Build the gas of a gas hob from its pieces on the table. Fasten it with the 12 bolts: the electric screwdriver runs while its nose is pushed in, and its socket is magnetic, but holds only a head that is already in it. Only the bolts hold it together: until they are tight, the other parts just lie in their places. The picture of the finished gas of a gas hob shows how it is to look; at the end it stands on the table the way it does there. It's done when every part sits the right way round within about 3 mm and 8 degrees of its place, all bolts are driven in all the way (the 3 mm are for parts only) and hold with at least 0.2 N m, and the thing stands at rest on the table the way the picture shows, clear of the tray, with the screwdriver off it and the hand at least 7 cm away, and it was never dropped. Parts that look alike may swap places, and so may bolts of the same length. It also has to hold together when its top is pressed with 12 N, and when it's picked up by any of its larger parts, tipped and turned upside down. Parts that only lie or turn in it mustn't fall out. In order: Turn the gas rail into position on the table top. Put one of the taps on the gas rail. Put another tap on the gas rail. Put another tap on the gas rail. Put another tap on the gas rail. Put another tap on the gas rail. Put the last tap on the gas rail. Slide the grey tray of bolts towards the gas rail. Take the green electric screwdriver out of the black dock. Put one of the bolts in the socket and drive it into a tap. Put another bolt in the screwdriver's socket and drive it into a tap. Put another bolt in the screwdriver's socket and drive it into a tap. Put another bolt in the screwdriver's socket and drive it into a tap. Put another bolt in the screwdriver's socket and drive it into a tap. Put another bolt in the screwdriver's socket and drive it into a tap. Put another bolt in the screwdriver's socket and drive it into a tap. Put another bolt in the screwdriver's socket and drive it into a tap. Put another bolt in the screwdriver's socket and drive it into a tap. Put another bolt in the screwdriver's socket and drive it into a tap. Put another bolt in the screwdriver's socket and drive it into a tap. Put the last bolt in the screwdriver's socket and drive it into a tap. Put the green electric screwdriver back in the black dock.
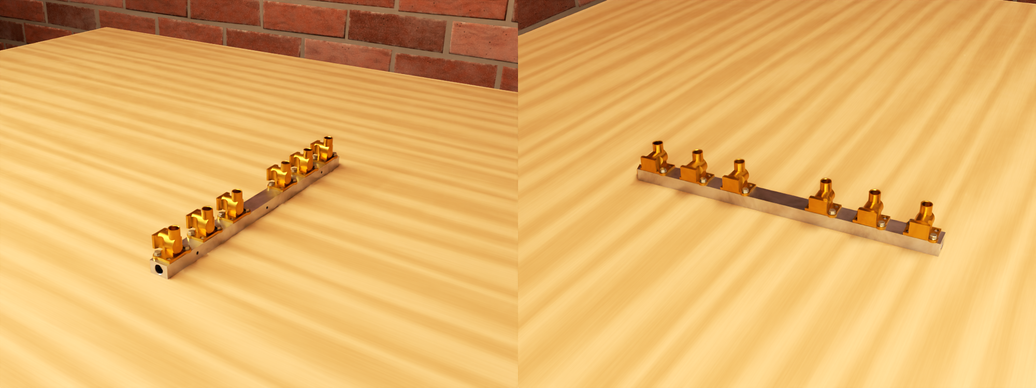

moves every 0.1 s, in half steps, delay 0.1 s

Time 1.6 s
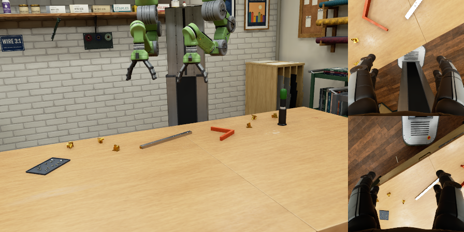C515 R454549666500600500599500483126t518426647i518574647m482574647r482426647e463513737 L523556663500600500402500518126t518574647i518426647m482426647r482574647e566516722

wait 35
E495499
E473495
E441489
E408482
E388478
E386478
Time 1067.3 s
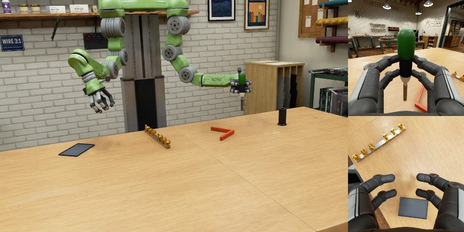C515 R422574584542591493485500401040t518472630i518528631m482528631r482472631e410537662 L585564630492499400400501508022t518518645i518481645m482481646r482518645e520555725

L572494547500482500500i499543474m499545472r499455469
L572494545500482500500i499543474m499545472r499455469
L572496545500480500500i499543474m499545472r499455469
L570496547500480500500i499543474m499545472r499455469
L568496546500482500500i499543474m499545471r499455468
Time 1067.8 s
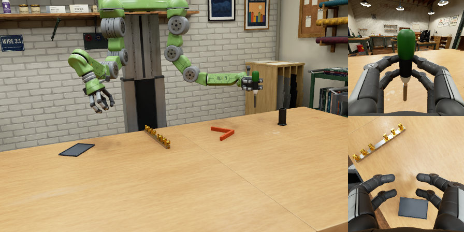C515 R422574584542591493485500401040t518472630i518528631m482528631r482472631e410537662 L607564643510499401401501490022t518518645i518481645m482481646r482518645e527554726

L568496546500482500500i499543474m499545471r499455468
L568498546500482500500i499543474m499545472r499455469
L570498547500482500500i499543474m499545471r499455469
L570498547500482500500i499543474m499545471r499455469
L566498541500482500500i499543474m499545471r499455469
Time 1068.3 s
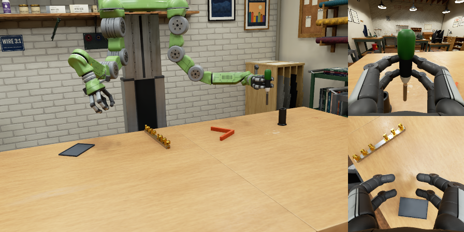C515 R422574584542591493485500401040t518472630i518528631m482528631r482472631e410537662 L624564654524499403403501476022t518518645i518481645m482481646r482518645e533553727

L557500529500484500500i499543474m499545471r499455469
L547504506500488500500i499543474m499545471r499455469
L538504485500492500500i499543474m499545471r499455469
L528506468i499543474m499545471r499455469
L517504462i499543474m499545471r499455469
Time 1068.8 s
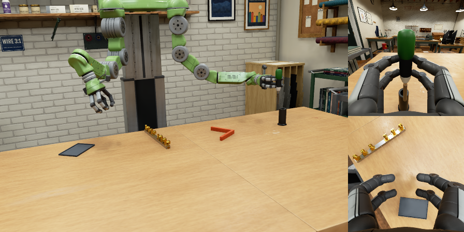C515 R423574584542591493485500401040t518472630i518528631m482528631r482472631e410537662 L639565658535499406406500465022t518518645i518481645m482481646r482518645e541551727

L508504469500498500500i499543474m499545471r499455469
L504504478i499543474m499545471r499455469
L500514489i499543474m499545471r499455469
L497524497i499543474m499545471r499455469
L496542500i499543474m499545471r499455469
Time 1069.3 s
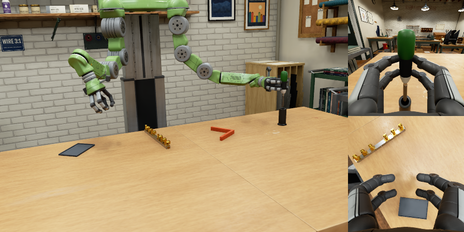C515 R423574584542591493485500401040t518472630i518528631m482528631r482472631e410537662 L642567651536499407407500464022t518518645i518481645m482481646r482518645e546550724

L497550503i499543474m499545471r499455469
L497552503i499543474m499545471r499455469
L497548501i499543474m499545471r499455469
L497540501i499543474m499545471r499455469
L496534500i499543474m499545471r499455469
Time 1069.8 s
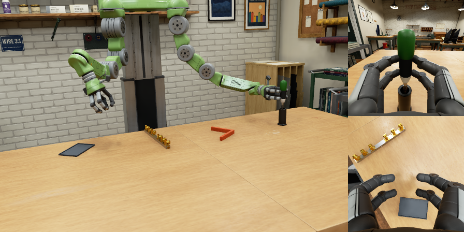C515 R423574584542591493485500401040t518472630i518528631m482528631r482472631e410537662 L642581651536498407407500464022t518518645i518481645m482481646r482518645e550551723

L496526500i499543474m499545471r499455469
L496522500i499543474m499545471r499455469
L498518499i499543474m499545471r499455469
L500514500t501469482i499543474m499545471r499455469
L499508502502500501500i499543474m499545471r499455469
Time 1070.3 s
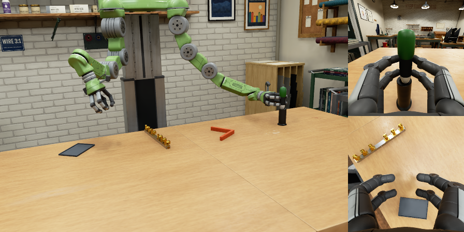C515 R423574584542591493485500401040t518472630i518528631m482528631r482472631e410537662 L642588651536498407407500464022t518518645i518481645m482481646r482518645e553550722

Li499543474m499545471r499455469
Lt500469483i499543474m499545471r499455469
L496496500i499543473m499545471r499455469
Li499543473m499545471r499455469
Li499543473m499545471r499455469
Li499543473m499545471r499455469
